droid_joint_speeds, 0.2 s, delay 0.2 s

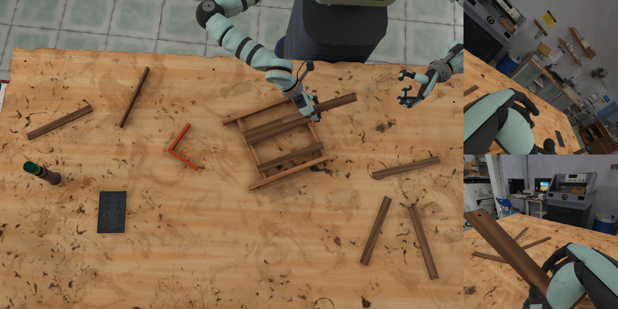R joints 65 75 -48 115 104 -50 71, 507 -132 245, -18 65 -74, 98 20 -6, 12, tips 15 22 91, 14 55 91, 5 38 52. L joints 78 70 -44 120 76 -33 141, 513 38 442, 0 -100 -1, -97 0 26, 26, tips 13 -13 91, 13 -66 92, 5 -36 62. Torso joints 206. Base. Camera 984 -394 1466, -25 -1 -97, -5 100 1

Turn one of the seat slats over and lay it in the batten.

[-0.12, 0.05, -0.14, -0.02, -0.27, -0.19, -0.43, 1.00, 0.000, 0.000, 0.000, 0.000, 0.000, 0.000, 0.000, 0.000, 0.000, 0.00, 0.00, 0.00, 0.00, 0.00, 0.00, 0.00, 0.68, 0.000, 0.000, 0.000, 0.000, 0.000, 0.000, 0.000, 0.000, 0.000, 0.000, 0.000, 0.000, 0.00]
